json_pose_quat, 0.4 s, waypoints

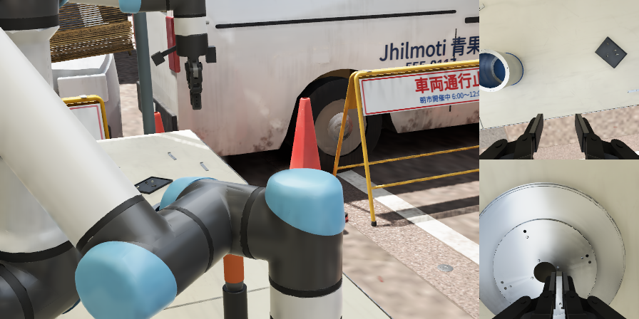R 434 -624 73, 0 0 -100, -97 26 0, 7. L 535 217 291, 0 0 -100, 17 99 0, 45. Camera 213 -1107 557, 29 91 -30, 95 -32 -4
{"right": {"position": [0.434, -0.624, 0.073], "rotation": [0.002, 0.609, -0.793, 0.000], "gripper": 0.007}, "left": {"position": [0.535, 0.217, 0.291], "rotation": [0.002, 0.085, 0.996, 0.000], "gripper": 0.045}}

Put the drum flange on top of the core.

{"right": {"position": [0.523, -0.554, 0.131], "rotation": [0.001, 0.602, -0.798, 0.002], "gripper": 0.000}, "left": {"position": [0.542, 0.334, 0.215], "rotation": [0.002, 0.316, 0.949, 0.001], "gripper": 0.025}}
